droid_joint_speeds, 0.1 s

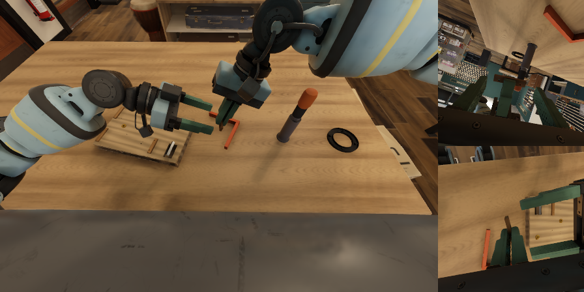R joints 128 27 -92 103 -68 70 -108, 452 -3 193, -16 39 -91, 1 92 40, 4. L joints 85 45 -56 117 107 -49 -28, 453 33 199, 0 -92 -40, 99 6 -15, 76. Torso joints 364. Base. Camera 197 1 489, 51 1 -86, 1 -100 0

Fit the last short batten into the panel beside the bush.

[0.00, 0.01, 0.00, 0.01, 0.00, 0.00, 0.00, 1.00, 0.00, -0.04, -0.03, 0.00, -0.06, 0.03, 0.04, 0.31, 0.000, 0.000, 0.000, 0.00]
